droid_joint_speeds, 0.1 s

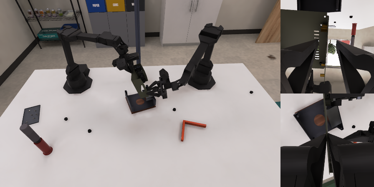R joints 64 9 77 7 76 65, 243 -39 243, 4 33 -94, 2 94 33, 1. L joints 40 10 116 96 47 -122, 325 51 164, -2 -94 -35, 100 -2 1, 30. Camera 974 6 810, -70 0 -71, 2 100 -2

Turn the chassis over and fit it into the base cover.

[-0.05, 0.00, -0.04, 0.13, 0.07, 0.08, 1.00, -0.31, -0.31, 0.25, -0.23, 0.25, 0.10, 0.55]
